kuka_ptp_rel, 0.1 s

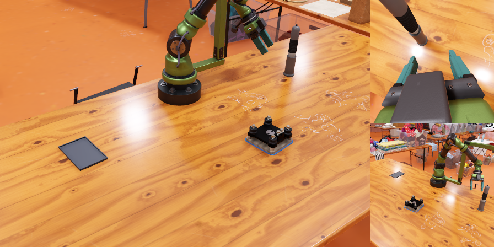R joints -48 31 63 121 -101 79 104, 53 404 122, 55 31 -78, 49 -87 0, 75. Camera 1199 -852 815, -68 50 -54, 59 81 1

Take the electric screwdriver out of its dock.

PTP_REL {A1 -0.71, A2 1.01, A3 -0.37, A4 -0.66, A5 -1.15, A6 -0.33, A7 -0.41}
